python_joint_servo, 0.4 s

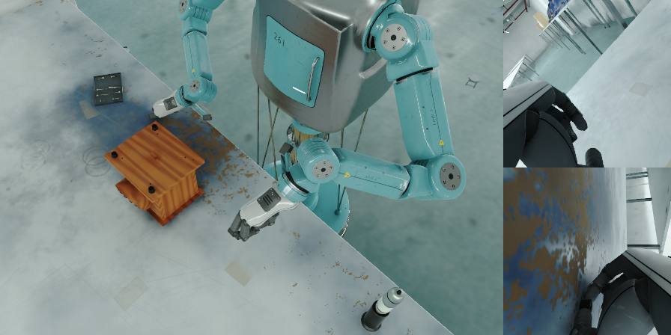R joints 19 44 -64 106 -18 -98 64, 347 -359 1, -13 -65 -75, 97 -25 4, 3, tips 17 34 106, 19 60 107, 6 45 63. L joints 33 50 -25 119 38 -73 30, 513 271 237, 16 -3 -99, -97 17 -16, 15, tips 17 -26 106, 18 -68 108, 6 -44 74. Torso joints 346. Base. Camera 802 579 1042, -40 -44 -80, -74 67 1
right.servo_j([0.325, 0.762, -1.113, 1.845, -0.312, -1.710, 1.111])
right.gripper.move(0.003)
right.move_thumb(0.017, 0.034, 0.106)
right.move_index(0.019, 0.060, 0.107)
right.move_middle(0.006, 0.045, 0.063)
left.servo_j([0.570, 0.866, -0.430, 2.081, 0.663, -1.278, 0.530])
left.gripper.move(0.015)
left.move_thumb(0.017, -0.026, 0.106)
left.move_index(0.018, -0.068, 0.108)
left.move_middle(0.006, -0.044, 0.074)
torso.move(0.346)
base.move(0.000, 0.000, 0.000)

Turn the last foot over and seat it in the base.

right.servo_j([0.304, 0.815, -1.073, 1.917, -0.264, -1.668, 1.136])
right.gripper.move(0.000)
right.move_thumb(0.018, 0.038, 0.104)
right.move_index(0.019, 0.056, 0.106)
left.gripper.move(0.016)
